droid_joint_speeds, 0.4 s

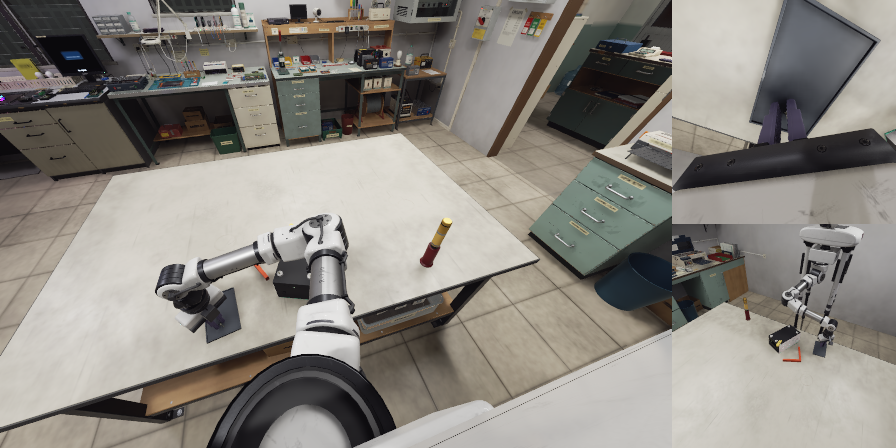R joints 22 78 -106 109 -103 83 46, 595 238 16, -6 -6 -100, 69 -73 0, 10. Torso joints 680. Base. Head -17 47. Camera 246 -24 712, 66 -20 -73, -29 -96 0

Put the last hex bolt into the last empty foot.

[0.00, 0.00, 0.00, 0.00, 0.00, 0.00, -0.01, 1.00, 0.000, 0.000, 0.000, 0.000, 0.00, 0.00]
